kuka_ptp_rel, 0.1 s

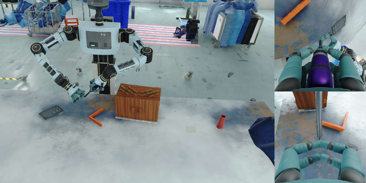R joints 55 58 -94 104 -72 22 -148, 432 -88 830, 20 74 -64, 96 -26 0, 0, tips 19 -4 109, 19 4 109, -19 6 109, -19 -6 109. L joints 77 36 -90 92 -67 59 -29, 452 -3 951, -18 -62 -77, 32 -77 55, 9, tips 18 13 129, 19 -13 130, -19 -6 129, -19 6 130. Torso joints 731. Base. Camera 1777 289 1832, -83 2 -56, -1 100 5

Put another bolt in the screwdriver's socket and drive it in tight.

R: PTP_REL {A1 -0.02, A2 -0.01, A3 0.03, A4 -0.03, A5 0.05, A6 0.02, A7 -0.05}
R: GRIP(0.5)
L: PTP_REL {A1 -0.04, A2 -0.18, A3 -0.01, A4 -0.24, A5 0.01, A6 0.00, A7 -0.06}
L: GRIP(0.0)
